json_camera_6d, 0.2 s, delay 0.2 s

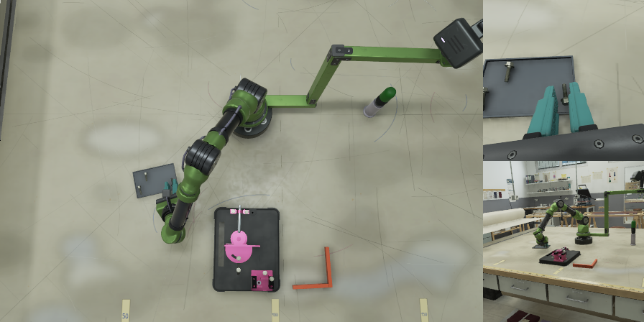R -242 84 1342, -16 -62 77, 95 -32 -6, 19. Camera 1364, 1 -18 -98
{"arm": {"position": [-0.242, 0.084, 1.342], "rotation": [-0.278, -0.718, -0.638, 0.947, -0.317, -0.055], "gripper": 0.019}}

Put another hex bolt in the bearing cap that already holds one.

{"arm": {"position": [-0.242, 0.084, 1.343], "rotation": [-0.278, -0.718, -0.638, 0.947, -0.318, -0.055], "gripper": 0.000}}
